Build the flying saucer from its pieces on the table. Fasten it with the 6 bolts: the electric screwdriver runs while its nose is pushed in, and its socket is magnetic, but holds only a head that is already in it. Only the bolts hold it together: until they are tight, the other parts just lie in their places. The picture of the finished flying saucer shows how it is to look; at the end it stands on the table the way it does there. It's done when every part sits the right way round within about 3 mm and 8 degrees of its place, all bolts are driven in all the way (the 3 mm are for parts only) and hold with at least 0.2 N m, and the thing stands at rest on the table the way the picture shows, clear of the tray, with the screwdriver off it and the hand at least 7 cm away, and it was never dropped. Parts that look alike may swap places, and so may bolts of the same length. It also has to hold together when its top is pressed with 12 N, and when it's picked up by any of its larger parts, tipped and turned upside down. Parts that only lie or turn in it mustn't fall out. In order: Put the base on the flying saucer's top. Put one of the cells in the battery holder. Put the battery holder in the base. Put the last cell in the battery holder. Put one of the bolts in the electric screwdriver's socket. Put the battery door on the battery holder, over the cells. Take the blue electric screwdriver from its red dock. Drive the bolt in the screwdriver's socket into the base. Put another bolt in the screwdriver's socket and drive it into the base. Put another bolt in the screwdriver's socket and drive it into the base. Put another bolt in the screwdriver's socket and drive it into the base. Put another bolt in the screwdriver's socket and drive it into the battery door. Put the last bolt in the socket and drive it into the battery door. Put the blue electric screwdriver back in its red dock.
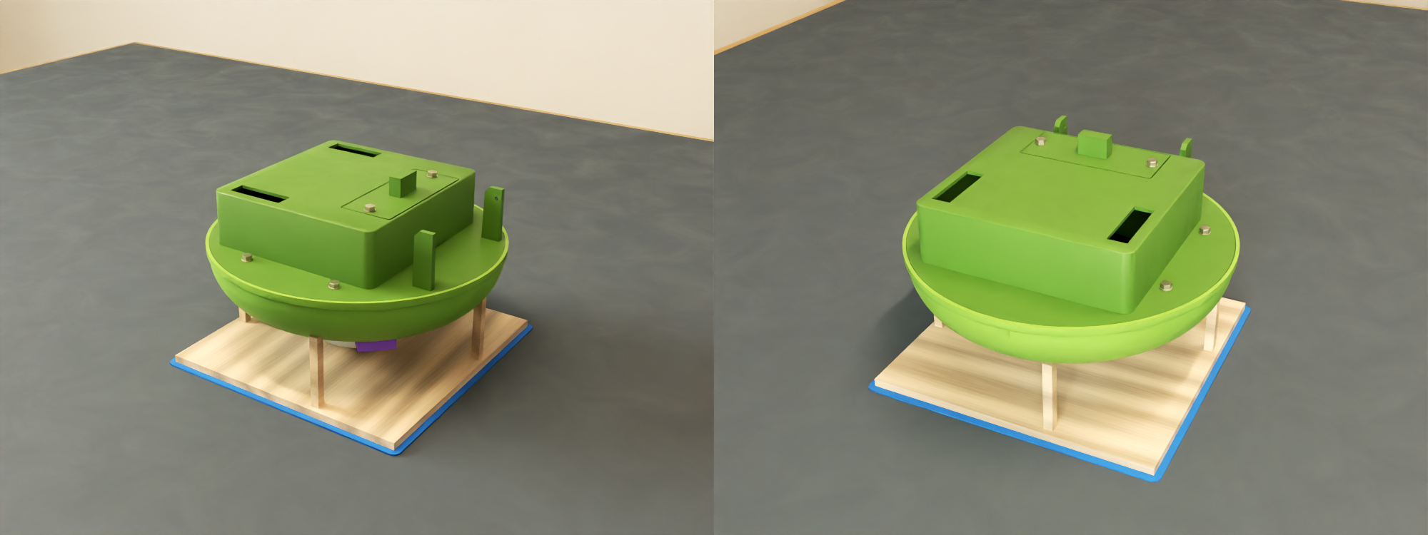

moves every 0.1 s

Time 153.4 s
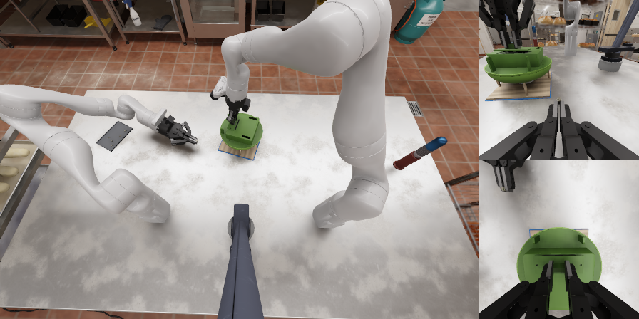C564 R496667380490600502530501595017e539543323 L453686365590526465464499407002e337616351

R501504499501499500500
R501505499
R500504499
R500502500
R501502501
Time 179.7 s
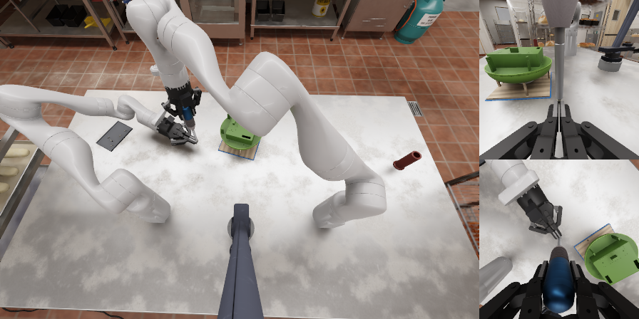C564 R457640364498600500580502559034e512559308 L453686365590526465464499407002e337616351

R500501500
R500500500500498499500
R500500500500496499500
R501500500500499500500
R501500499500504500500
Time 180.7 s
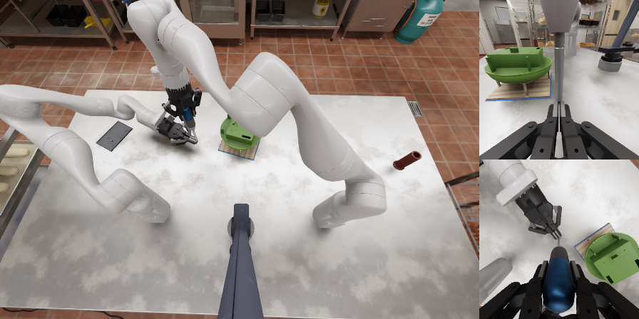C564 R457641364497600500581502559034e512559308 L453686365590526466465499406002e337615351

R500499500500494499500
R500499500500499499500
R501499500500503499500
R501499500500504499500
hold
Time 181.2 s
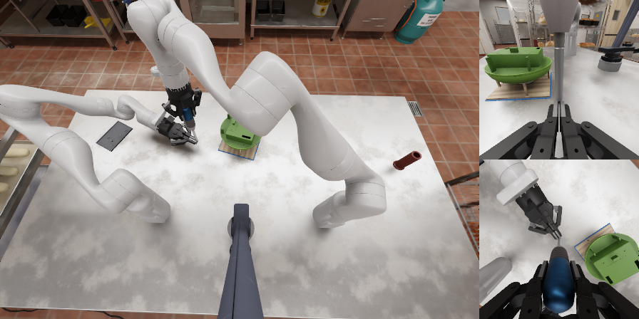C564 R457641364498600500581502559034e513559308 L453686365590526465464499407002e337615351

hold
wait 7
L500500500500500500514
L500500500500500500505
hold
hold
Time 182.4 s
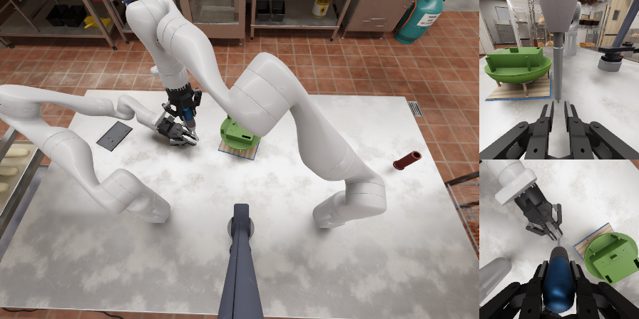C564 R457641364499600500581501559034e512559308 L453686365590526465464499407010e337615351

hold
hold
hold
hold
hold
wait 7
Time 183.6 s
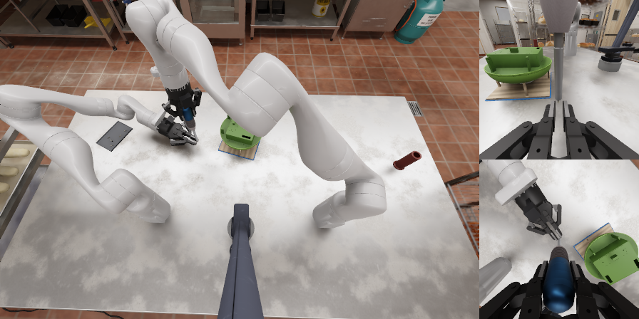C564 R457641364499600500581501559034e512560308 L453686365590526465464499407011e337616351

hold
hold
hold
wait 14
R500496500 L497500501
R500490500 L492498504e500494499
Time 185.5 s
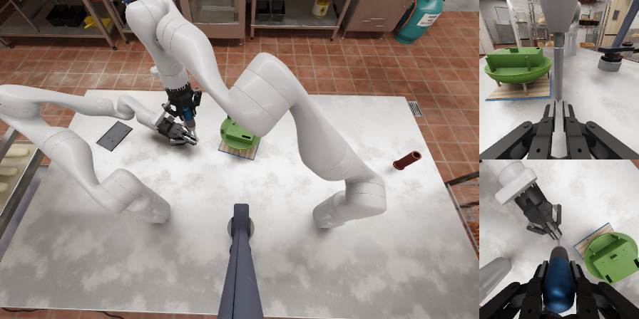C564 R457641364499600500581501559034e512560308 L453686365590526465464499407011e337616351

R503481500500499501500 L485496507500499501500
R508473501500497501500 L476494510499499503500
R517469501500494500500 L467495510497497508503
R528471499500491500500e519480493 L460496510494495514500
R537475497500488500500 L456497508492493520500
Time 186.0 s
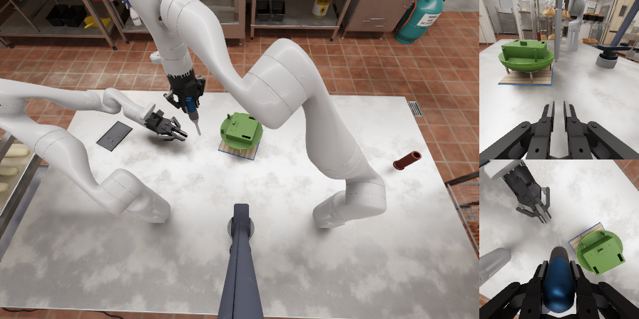C564 R462630364498600500577501564034e518553307 L441684369589532468468494405015e337603346

R540478497500487500500 L451499507490491525496
R542484497500487499500 L449500505489490528500
R544489496500487499500 L449502504489489528500
R542497496500488500500 L450502505491487528500
R534504498500490500500 L449502506492484528500
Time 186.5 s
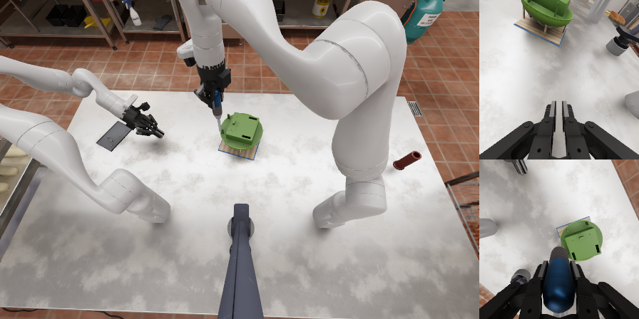C564 R486621363498600500558501581034e536539302 L412684372569567475500465406009e348573339

R524514499499493499500 L449500507494483528500
R513523500e501499497 L449501505495482527500
R505526501500499500500 L450501505496481527500
R500522500 L449503505497480526500
R499513500 L448501507500479525500
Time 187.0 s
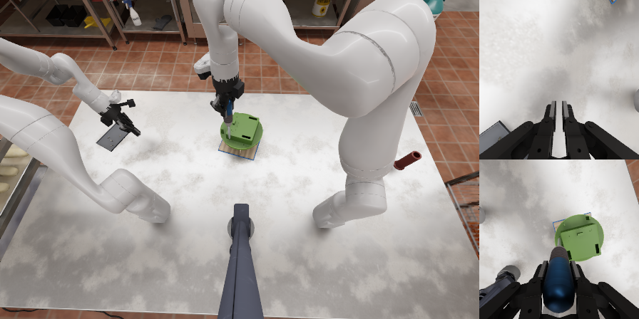C564 R492632363498600499552502585034e539538301 L385684375537592485549467419009e366553334

R499506500 L447501506502478525500
L450501505503479524500
L456505504503481521500
L465510502503485517500
L478516502502490512500
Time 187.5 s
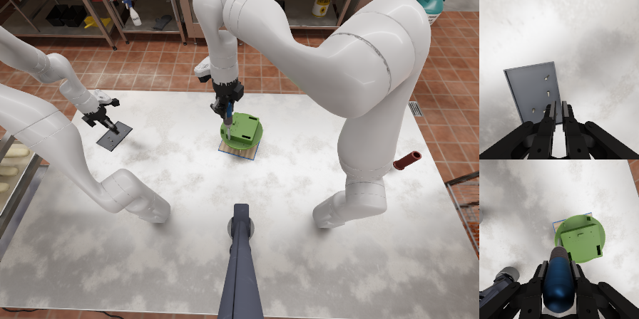C564 R492634363498600499553502585034e538538301 L360686376504600496582495443009e378545335

L488519502501495507500
L496519501
L499514500
L501507500500500501500
hold
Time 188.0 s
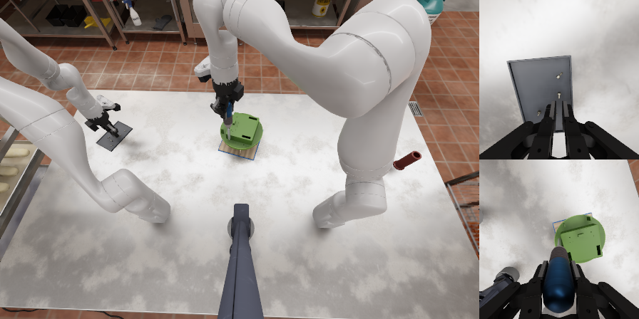C564 R492634363498600499553502585034e538538301 L357694377498600497585500447009e378548340

hold
hold
hold
hold
hold
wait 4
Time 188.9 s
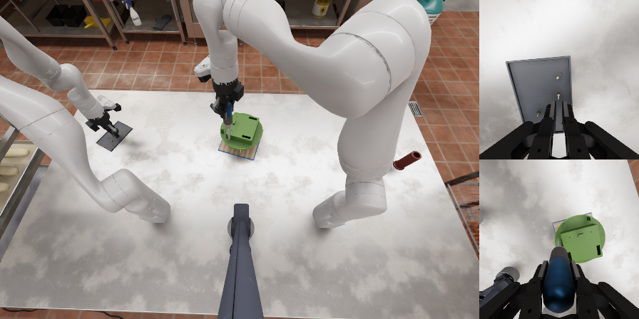C564 R492634363498600499553502585034e538538301 L357694377497600497585501447009e379548341

hold
hold
hold
hold
hold
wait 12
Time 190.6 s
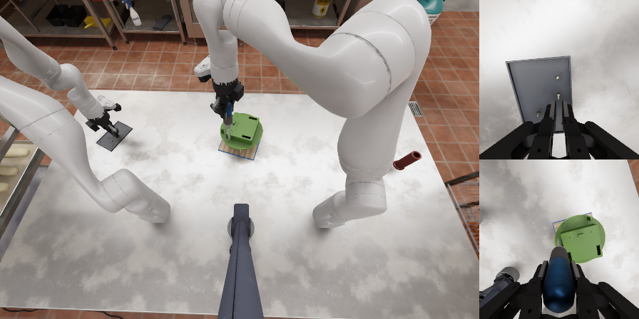C564 R492634363498600499553502585034e538538301 L357694377497600497585501447009e379548341

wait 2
R500500500 L499502500500501500500
R500502500 L499505501500503500500
R501504500 L499507501500504500500
R501505500 L499506501
R500504500 L499504500
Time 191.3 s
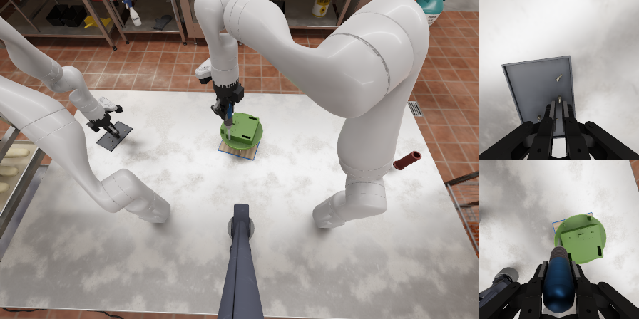C564 R492636363498600499553502585034e538538301 L356696377497600497582501443009e377550342

R500502500 L500504500
R500501500 L501503500
L501502500499500500491
hold
R501499499
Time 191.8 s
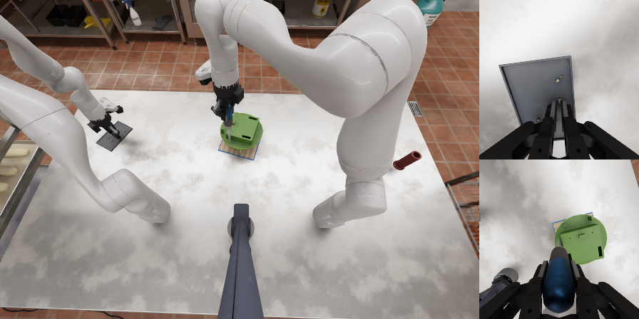C564 R492637363498600499553502585034e537538301 L357697377497600496582500443007e377550343

R501499500 L500498500
R500499501 L500501500
hold
R498499501
R498499500
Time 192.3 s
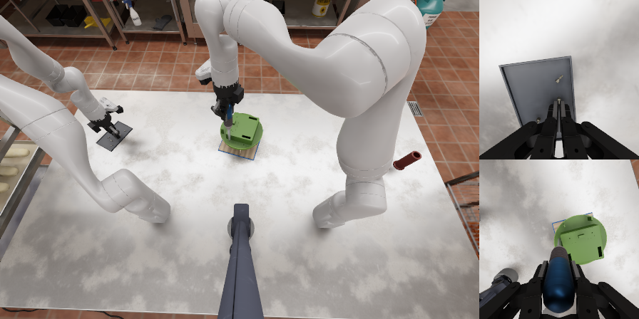C564 R492637363498600499553502585034e537539301 L357697377497600496582500443002e377550343

R499499499
R501500498
R502499499
hold
R500499501
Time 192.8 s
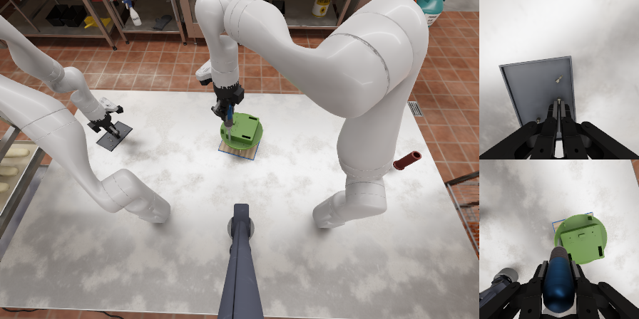C564 R492637363498600499553502585034e538538301 L357697377497600497582500443002e377550343

R499500501
hold
hold
R500501500
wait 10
L500499500
R500499500 L500493500
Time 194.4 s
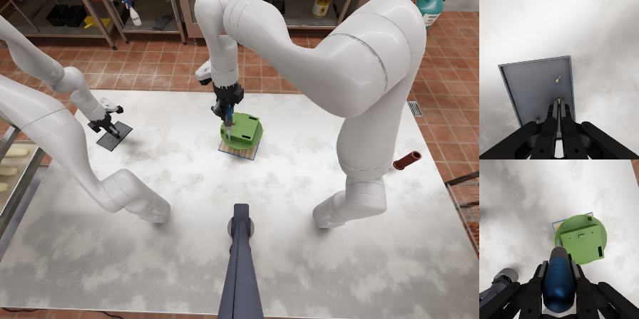C564 R492637363498600499553502585034e537538301 L357697377497600496582500443002e377550343

R499498500 L501486501500501499500
R499497500 L505479501500502498500
R499496501 L512478499500505495500
R500498501 L523481499499510490500
L535488497497515484500
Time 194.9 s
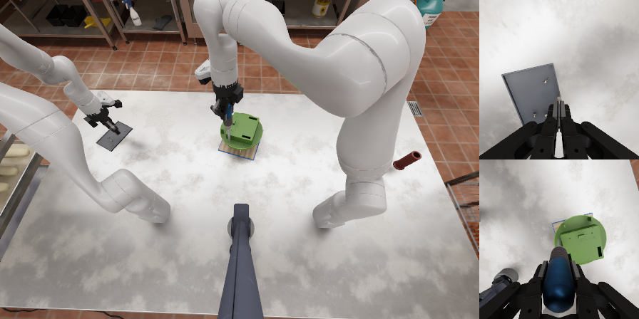C564 R492637363498600499553502585034e537539301 L364687377507600495575492435002e377546336

R500500500 L546495495496519479500
L551498493497521477500
R500499499 L552499493498521476500
L552499494500521475500
R500499500 L554500493501520473500
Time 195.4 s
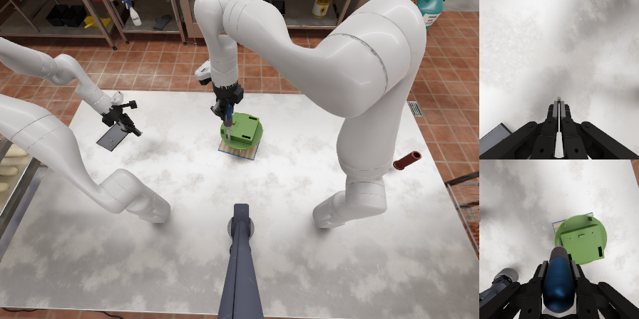C564 R492637363498600499553502585034e537538301 L390686374542589484537467413002e364554335

R499499501 L554499493503519473500
L554499493505518473500
R498499500 L552499494506517472500
R499499499 L553498494507516472500
L553497493508514472500
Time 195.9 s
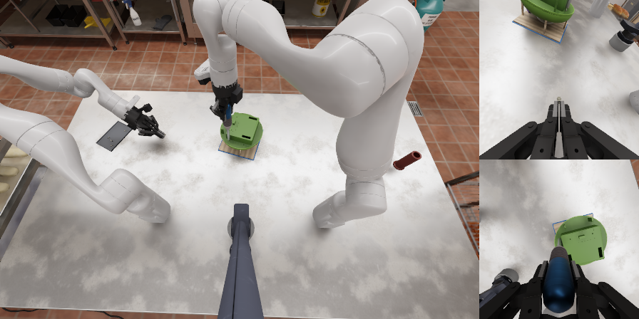C564 R491637363498600499553502585034e537539301 L418685372572564474491471405002e347575339

R502499499 L553496493510512472500
R502499500 L551497494511511472500
L550498494510509474500
R500500501 L547499493508508478500
L540502493506505485500
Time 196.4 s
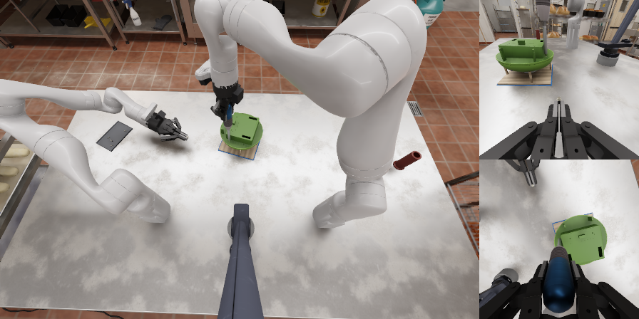C564 R492637363498600499553502585034e538538301 L445684369589532467466498406002e336606346

R500501501 L532504493504503491500
L522505494
R500500500 L515504494
L507503497e503500504
L502501498500500500500
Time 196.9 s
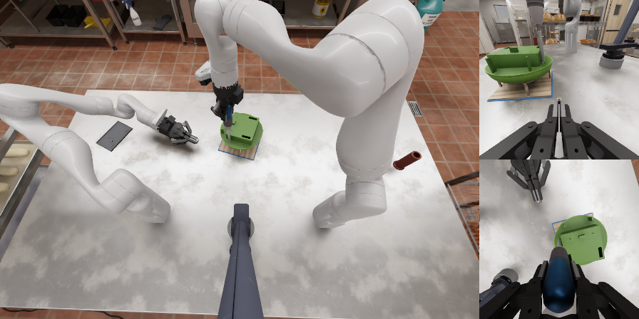C564 R492638363498600499553502585034e537539301 L454686366590528466464502407002e337614351

hold
L499500501
hold
hold
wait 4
R500501500
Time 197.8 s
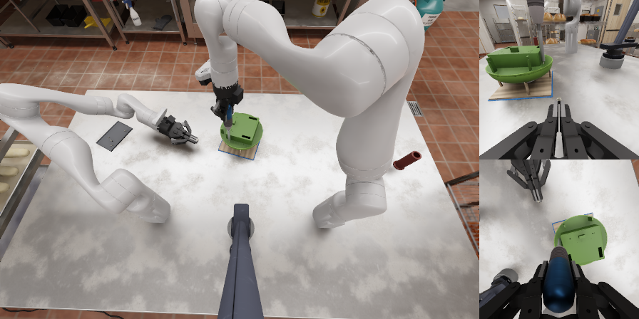C564 R492637363498600499553502585034e537539301 L454686366590528466465502407002e337614351

R500504500
R500506500
R500505500
R500507500
R500506499
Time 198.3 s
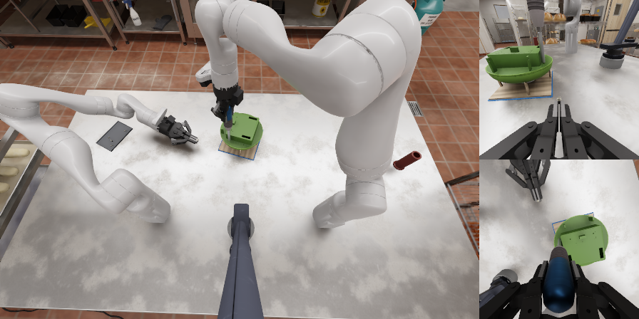C564 R492639363498600499553502585034e537539302 L454686366590528466465502407002e337614351

R500506499
hold
hold
hold
hold
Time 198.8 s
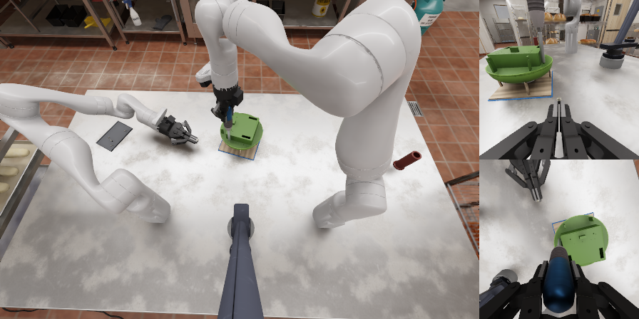C564 R492639363498600499553502585034e537539302 L454686366590528466465502407002e337614351

R500505500
hold
R500506500
hold
R500505499
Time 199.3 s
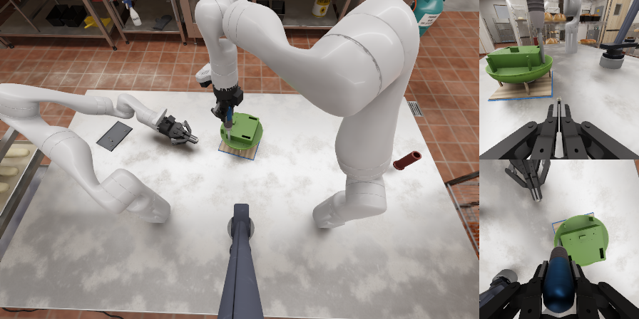C564 R492639363498600499553502585034e537539302 L454686366590528466465502407002e337614351

hold
R501505499
hold
R500505499
hold
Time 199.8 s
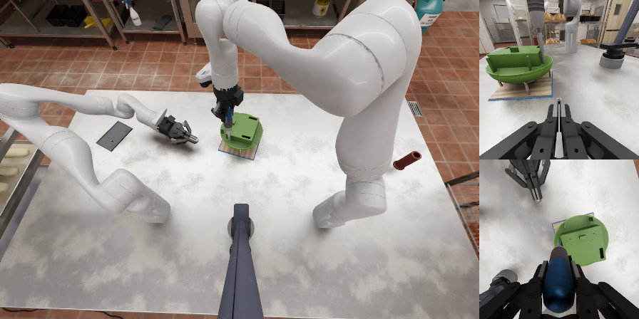C564 R492639363498600499553502585034e537539302 L454686366590528466465502407002e337614351

R500506499
hold
hold
hold
hold
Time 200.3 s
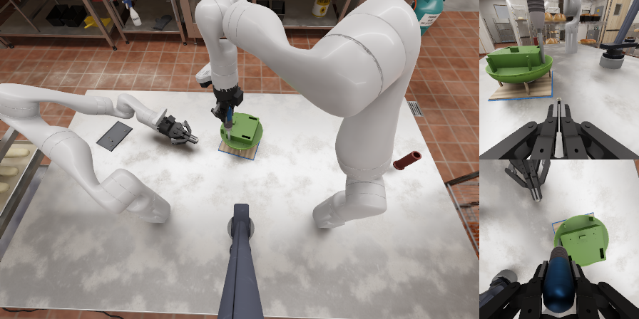C564 R492640363498600499553502585034e537539302 L454686366590528466465502407002e337614351

hold
hold
hold
R500506499
hold
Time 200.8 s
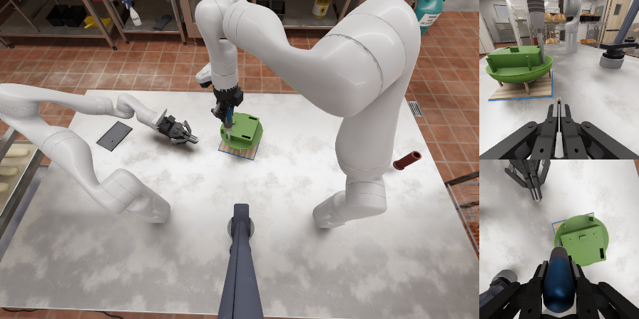C564 R492640363498600499553502585034e537539302 L454686366590528466465502407002e337614351

hold
hold
hold
hold
R501505500
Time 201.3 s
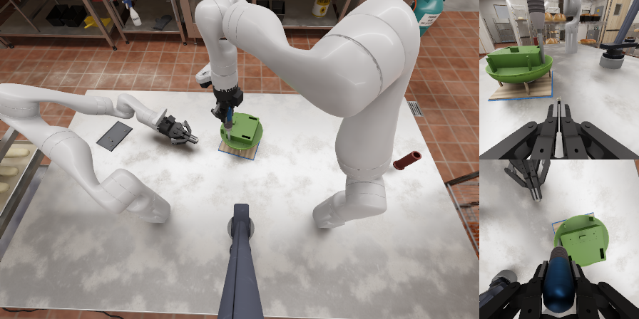C564 R492640363498600499553502585034e537539302 L454686366590528466465502407002e337614351

Re495502498
R500505500
hold
hold
hold
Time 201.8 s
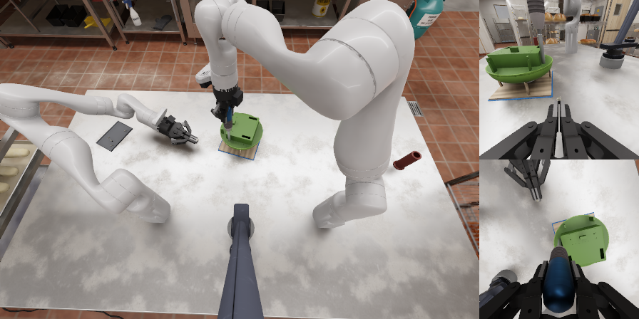C564 R492640363498600499553502585034e535540301 L454686366590528466465502407002e337614351

hold
hold
hold
hold
hold
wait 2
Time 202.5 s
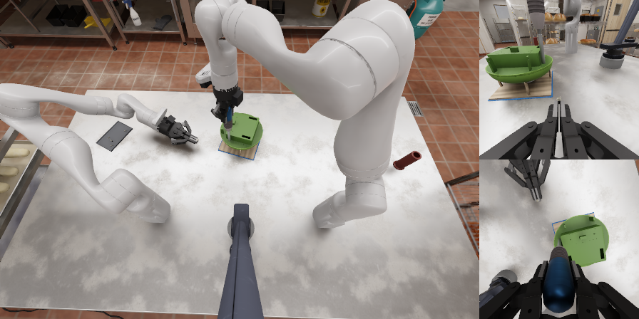C564 R492640363498600499553502585034e535540301 L454686366590528466465502407002e337614351

R500500500
R500495500
R501489500
R501482500
R500473500
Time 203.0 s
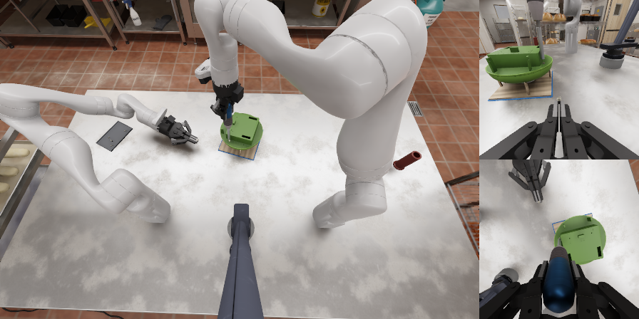C564 R492634363498600500553502585034e537538301 L454686366590528466465502407002e337614351

R500472500
R499474499
R500481499
R500491499
R500496500
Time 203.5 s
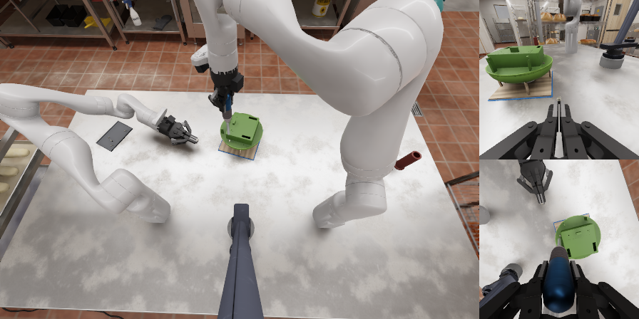C564 R492625363498600499553502585034e540537301 L454686366590528466465502407002e337614351

hold
hold
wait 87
R500495500
R499489501
R494484501500501500500
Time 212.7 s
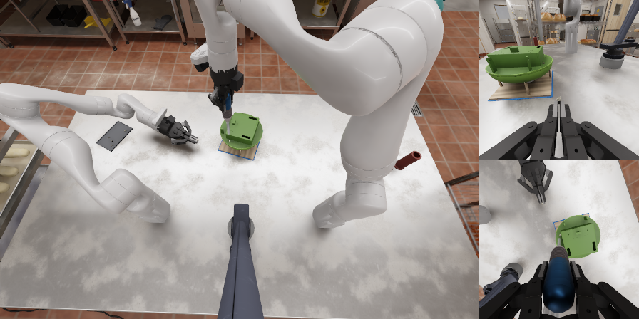C564 R492623363498600499553502585034e540537301 L454686366590528466465502407002e337614351

R487483501500503500500
R474491501500506499500
R463501503500509499500e468520508
R456511502500511500500
R455513502500512501500
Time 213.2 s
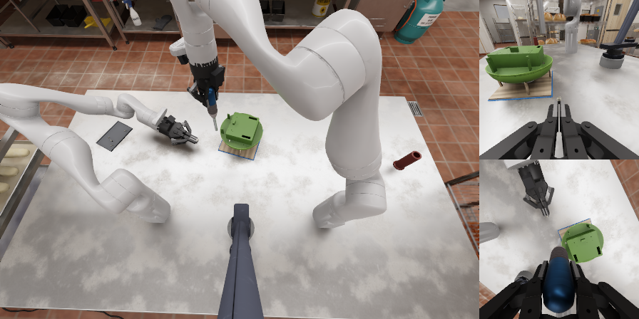C564 R477621364499600500563501578034e528545304 L454686366590528466464502407002e337614351

R455514502500511501500
R456515503500510500500
R465518503500508500500
R477522502500505501500
R490521502500503501500
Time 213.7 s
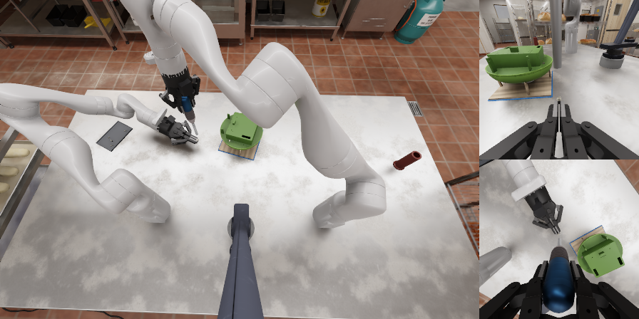C564 R458629364499600500574501567034e514558311 L454686366590528466464502407002e337614351

R497518500500501501500e495503493
R500510499
hold
hold
hold
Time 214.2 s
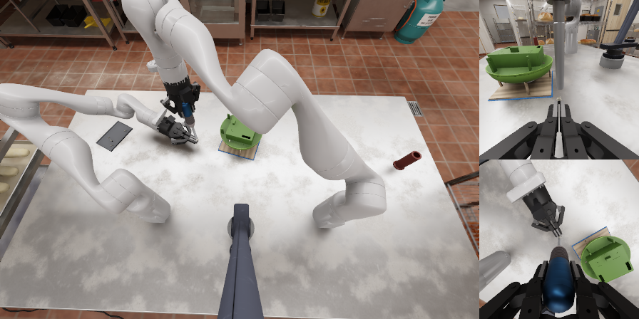C564 R457636364498600500575502566034e513559309 L454686366590528466465502407002e337614351

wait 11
R500500501
R500503501
R500506501
R500508500
R499508500
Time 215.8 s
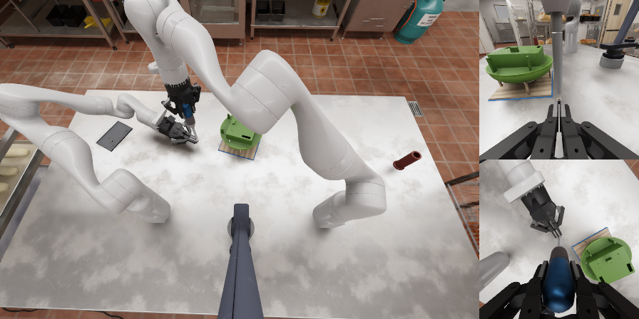C564 R457638365498600500575502566034e513559309 L454686366590528466465502407002e337614351

R500506500
R500503501
R500501501
hold
R500500499500497500500
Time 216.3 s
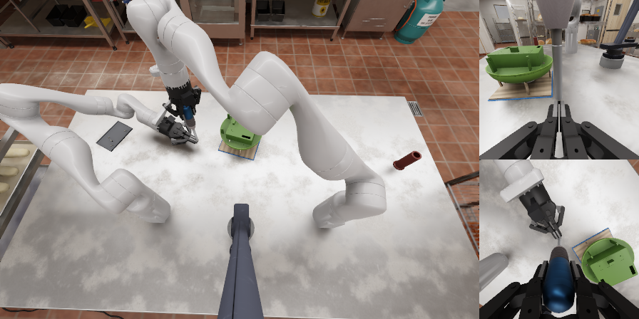C564 R457640365498600500575502566034e512560309 L454686366590528466465502407002e337614351

R500500499500496500500
R500499499500500500500
R500499500500504500500 L500499500
R500499500500506500500
R501500500500506500500
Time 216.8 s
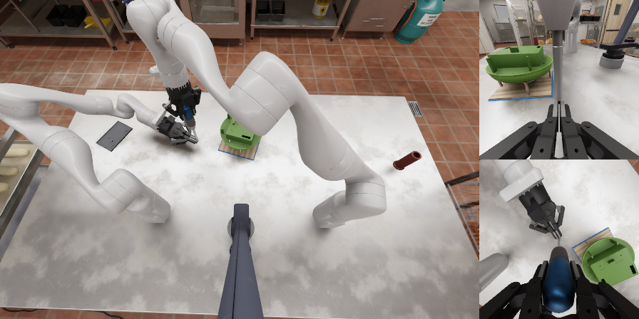C564 R457641365498600500576501565034e512560309 L454686366590528466465502407002e337614351

R501500501500501500500
R501500501500496500500
R500500500500493500500
R500499499500494500500
R500500500500499499500
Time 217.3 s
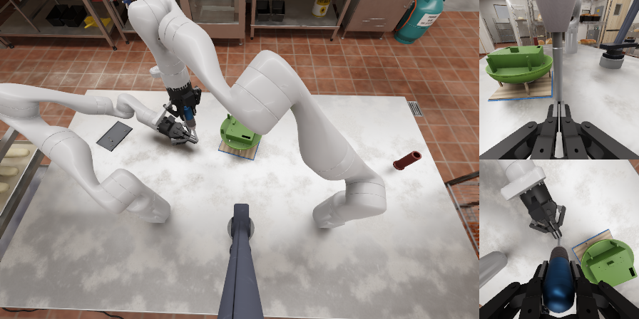C564 R457641365498600500573502568034e513559309 L454686366590528466465502407002e337614351

R501500500500504499500
R501500500500504500500
hold
hold
L500500500
